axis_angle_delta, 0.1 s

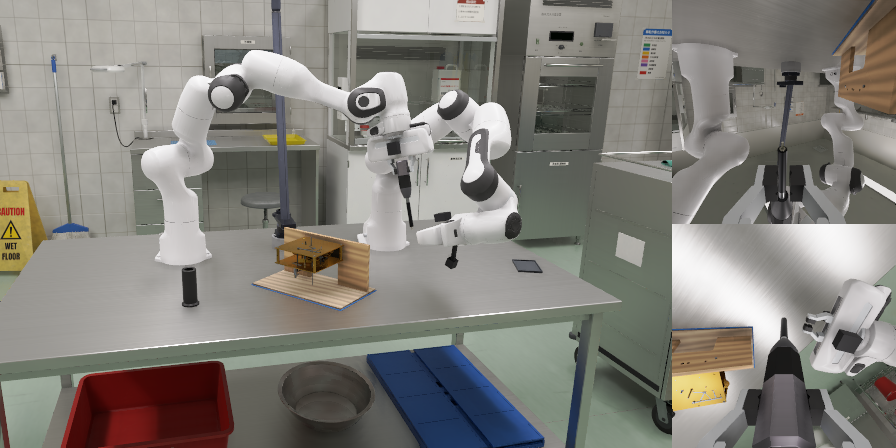R 409 281 350, 23 12 -97, 68 69 25, 33. L 502 331 179, -83 -48 -27, 50 -86 -1, 8. Camera 2079 -364 663, -93 25 -26, 25 97 2

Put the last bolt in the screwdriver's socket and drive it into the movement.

right position: -0.1 -0.3 0.1; rotation: 0.51 -0.86 -0.03 0.1; gripper: 0.0
left position: 0.0 0.1 0.1; rotation: 0.53 -0.85 0.01 1.0; gripper: 0.9
